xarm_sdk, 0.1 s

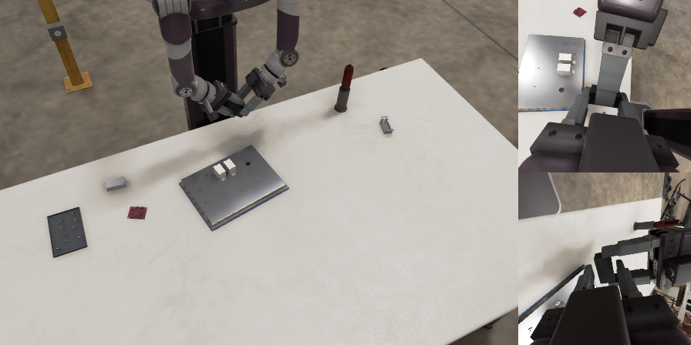R 361 -80 159, 0 71 -71, 2 71 71, 42. L 360 -61 158, -1 -70 -72, -100 1 0, 51. Base. Camera 1346 -468 1193, -55 27 -79, 42 91 2
right.set_servo_cartesian([360.5, -79.8, 159.0, 135.1, -0.7, 178.9])
right.set_gripper_position(380)
left.set_servo_cartesian([360.4, -60.9, 158.4, 179.8, -44.1, -90.6])
left.set_gripper_position(465)
base.move(0.0, 0.0, 0.0)

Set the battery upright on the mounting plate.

right.set_servo_cartesian([359.9, -78.0, 157.9, 135.1, -0.6, 178.9])
left.set_servo_cartesian([360.6, -61.1, 158.5, 179.9, -44.0, -90.6])
left.set_gripper_position(377)
